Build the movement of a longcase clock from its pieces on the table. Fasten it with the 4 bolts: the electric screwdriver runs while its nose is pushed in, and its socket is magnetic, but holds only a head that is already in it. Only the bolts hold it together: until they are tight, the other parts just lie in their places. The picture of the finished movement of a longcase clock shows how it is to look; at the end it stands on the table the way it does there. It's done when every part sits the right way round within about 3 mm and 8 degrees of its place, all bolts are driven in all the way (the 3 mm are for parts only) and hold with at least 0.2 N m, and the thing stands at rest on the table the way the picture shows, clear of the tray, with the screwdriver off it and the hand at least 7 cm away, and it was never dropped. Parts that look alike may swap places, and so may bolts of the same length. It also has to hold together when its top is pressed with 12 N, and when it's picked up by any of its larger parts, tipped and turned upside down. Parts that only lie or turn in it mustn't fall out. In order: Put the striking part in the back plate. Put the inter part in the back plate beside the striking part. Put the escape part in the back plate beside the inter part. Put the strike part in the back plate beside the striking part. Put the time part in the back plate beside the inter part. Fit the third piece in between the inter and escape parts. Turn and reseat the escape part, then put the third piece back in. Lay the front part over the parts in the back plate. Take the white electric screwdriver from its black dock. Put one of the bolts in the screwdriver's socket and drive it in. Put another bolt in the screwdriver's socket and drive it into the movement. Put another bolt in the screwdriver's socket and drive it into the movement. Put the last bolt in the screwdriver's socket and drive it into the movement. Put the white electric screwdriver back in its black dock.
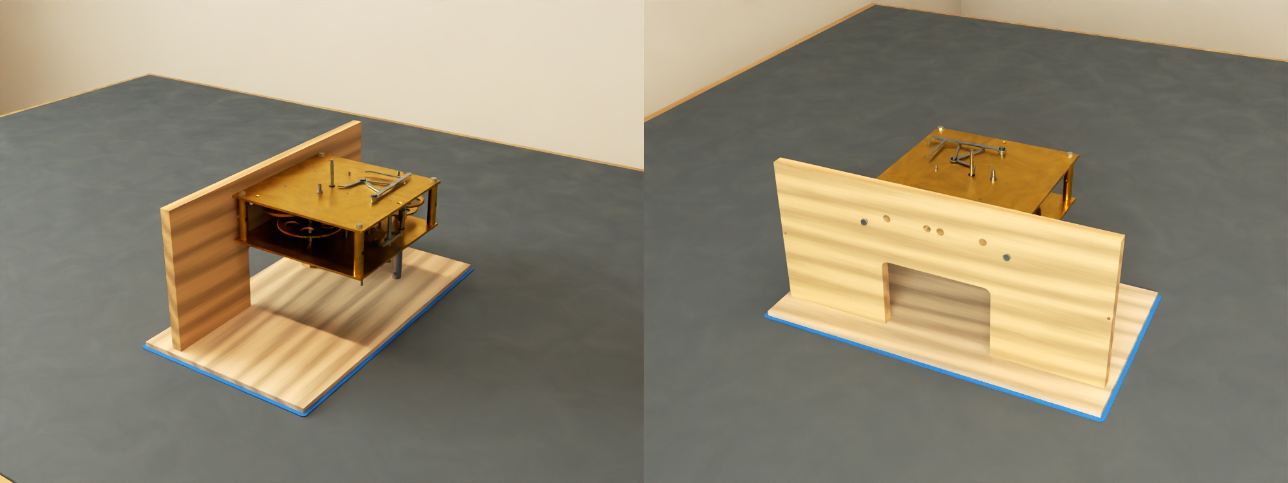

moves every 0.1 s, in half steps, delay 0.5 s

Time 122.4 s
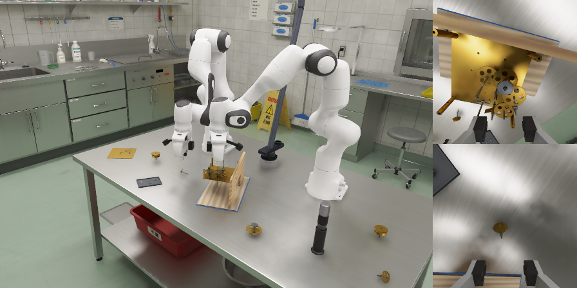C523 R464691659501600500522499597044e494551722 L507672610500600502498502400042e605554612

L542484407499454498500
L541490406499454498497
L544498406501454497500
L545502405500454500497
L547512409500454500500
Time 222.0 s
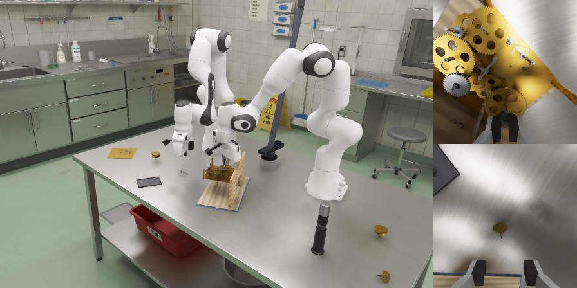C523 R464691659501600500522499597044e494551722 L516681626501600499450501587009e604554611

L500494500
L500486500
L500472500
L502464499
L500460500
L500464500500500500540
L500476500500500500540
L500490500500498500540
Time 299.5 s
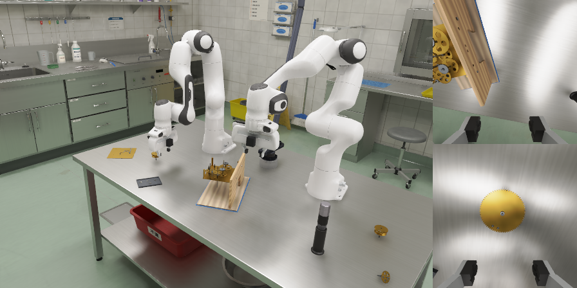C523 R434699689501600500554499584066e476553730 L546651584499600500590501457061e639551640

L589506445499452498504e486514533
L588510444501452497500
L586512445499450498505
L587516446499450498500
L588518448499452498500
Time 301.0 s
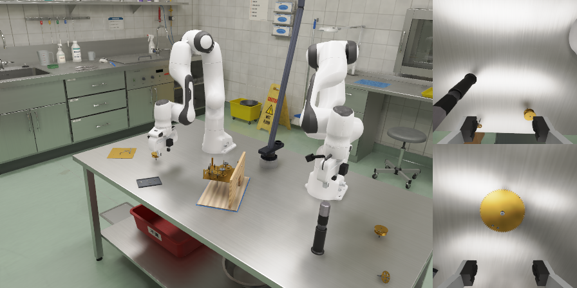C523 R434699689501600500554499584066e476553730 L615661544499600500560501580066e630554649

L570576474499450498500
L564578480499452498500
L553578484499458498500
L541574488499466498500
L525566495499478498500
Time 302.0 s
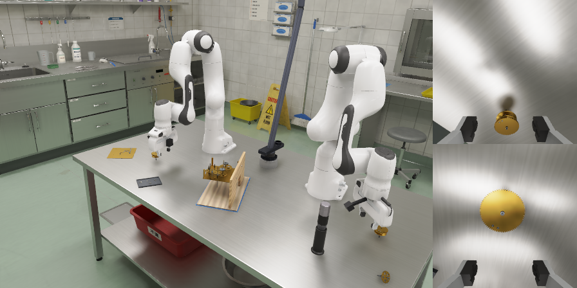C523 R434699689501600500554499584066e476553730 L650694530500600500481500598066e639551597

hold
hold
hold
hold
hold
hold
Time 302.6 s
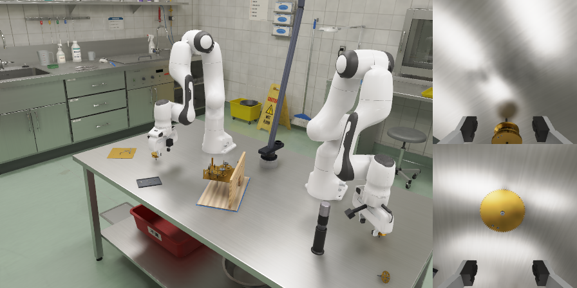C523 R434699689501600500554499584066e476553730 L651700530500600500480501598066e643554588

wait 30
L500498500
L500490500500506500500
L502484499500516500496
L503482498500528500500
L502484499500540500492
L503482501500550500500
L503480501500556500495
L503478501500562500500
L504478500500564500495
L505478502500562500500
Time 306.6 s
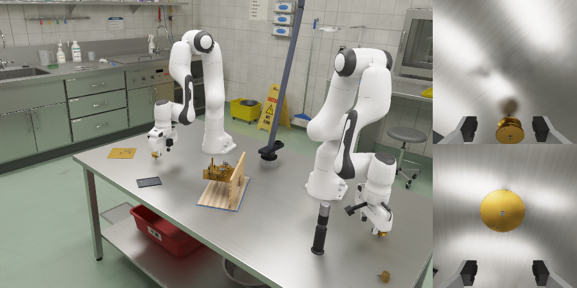C523 R434699689501600500554499584066e476553730 L651698530500600499491501600063e642553591

L505478502500562500496
L505478502499564498500
L505478502502564499495
L506478503502562499500
L508478502500562500495
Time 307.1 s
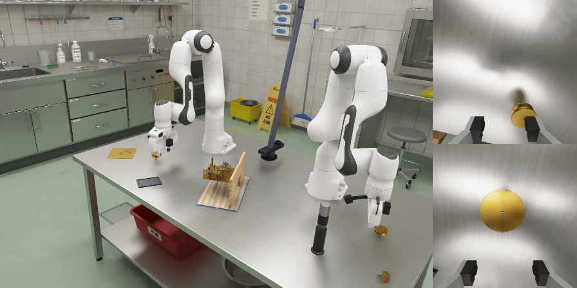C523 R434699689501600500554499584066e476553730 L652692530499600499543501590048e639551597

L509480504500562500500
L511482503500562500495
L511482503500562500500e488498519
L513484502500562500496
L515486503499564498500
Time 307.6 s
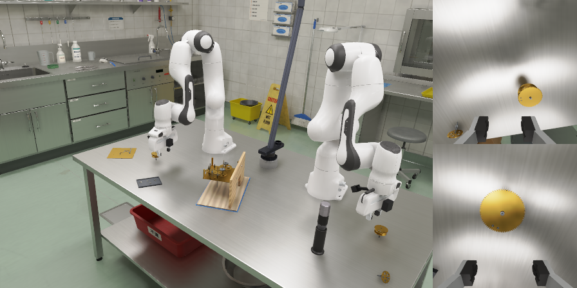C523 R434699689501600500554499584066e476553730 L654687530499600500586501551039e636550603

L515490506500564500495
L515494506500562500500
L515498503500562500496
L516506505499562498500
L515510503499562498496
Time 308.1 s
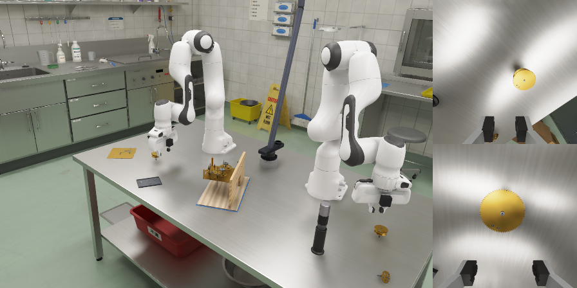C523 R434699689501600500554499584066e476553730 L657682531498600500600502494025e634549609

L514514504500562500500
L513514502500562500500
L511518503500562500500
L511518503500562500500
L509520504500564500500
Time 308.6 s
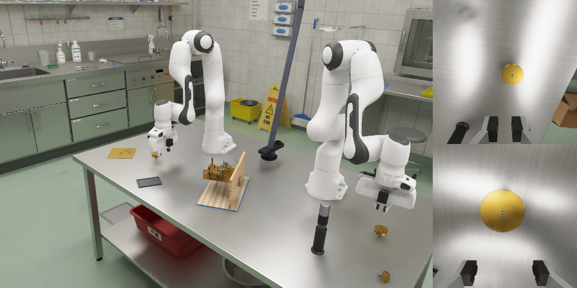C523 R434699689501600500554499584066e476553730 L661681532499600500579501439016e635549610

L508520502499564498500
L506520503499562498500
L506522503500562500500
L505522502500562500500
L503520501500562500500
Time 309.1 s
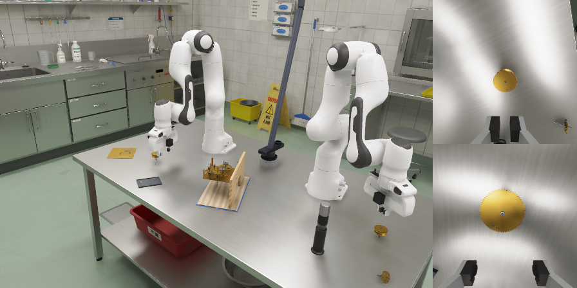C523 R434699689501600500554499584066e476553730 L664685533499600501532502405012e639549606

L501520502500562500500
L503522501500562500500
L503522501500562500500
L503520501499558498500
L503518501499550498500
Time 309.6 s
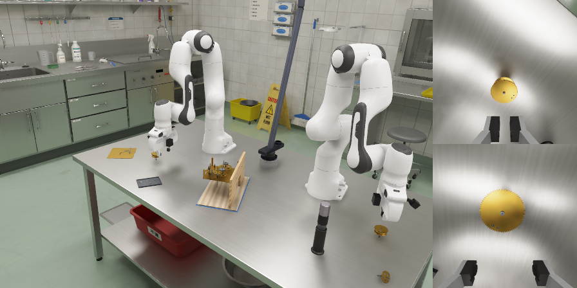C523 R434699689501600500554499584066e476553730 L666691533499600501473501404012e641551600

L501516502500540500500
L501512502500528500500
L500506500500516500500
L500502500500508500500
hold
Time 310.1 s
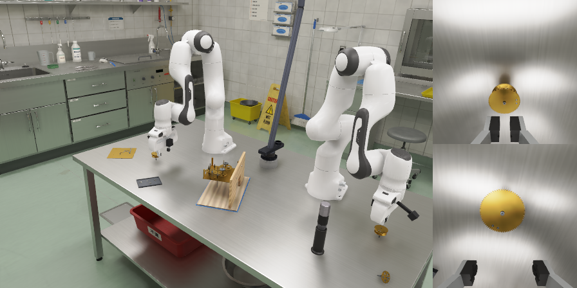C523 R434699689501600500554499584066e476553730 L667696533500600501425501434012e643553594

hold
hold
hold
hold
hold
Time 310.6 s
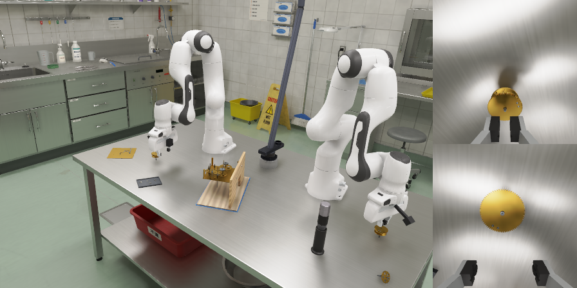C523 R434699689501600500554499584066e476553730 L667698534500600501411501454012e645554591

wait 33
L500504500
L500512500
L500518500e515510482
L500520500
L500516500
hold
hold
hold
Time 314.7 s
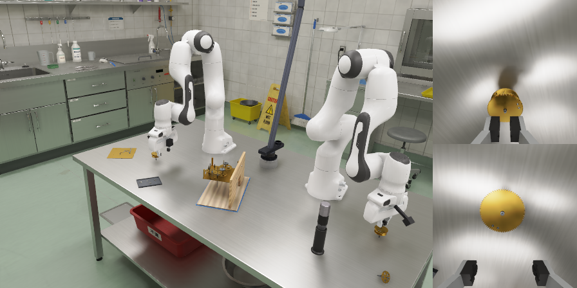C523 R434699689501600500554499584066e476553730 L667700534500600501411501454012e645554590

hold
hold
hold
L500502500
hold
L500504500
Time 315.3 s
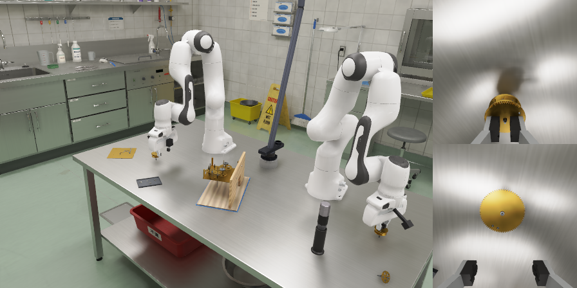C523 R434699689501600500554499584066e476553730 L667703534500600501411501454012e648556587

hold
L500502500
hold
L500502500500500500488
hold
hold
hold
L500502500
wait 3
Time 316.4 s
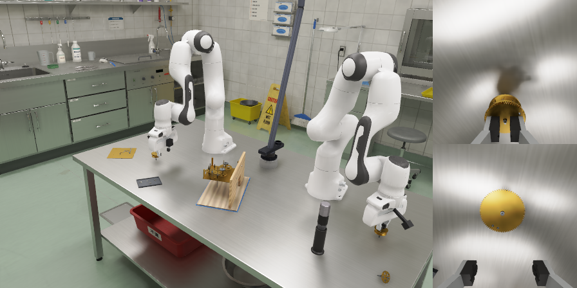C523 R434699689501600500554499584066e476553730 L667703534500600501411501454005e648556586

hold
hold
hold
hold
hold
Le513502502
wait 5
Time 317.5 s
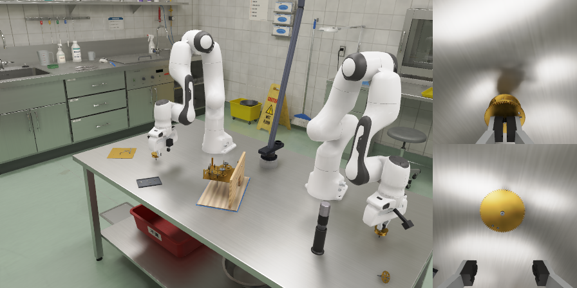C523 R434699689501600500554499584066e476553730 L667703533500600501411501454004e648556587

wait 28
L498496501
L498486501
L500472500
L500460500
L499458498
L499464498
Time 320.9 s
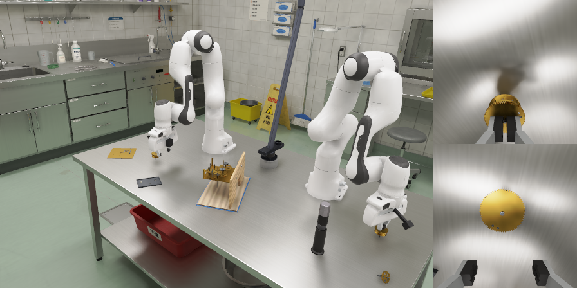C523 R434699689501600500554499584066e476553730 L667703533500600501411501454004e649556587

L500478500
hold
hold
hold
hold
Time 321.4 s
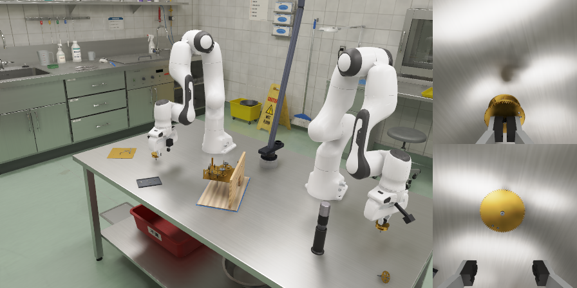C523 R434699689501600500554499584066e476553730 L666696533500600501411501454004e645552595

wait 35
L498498501
L488488500500506500500
L473472497500512500500
L450456494500522500500
L429444492500530500500
L418438498502534499500
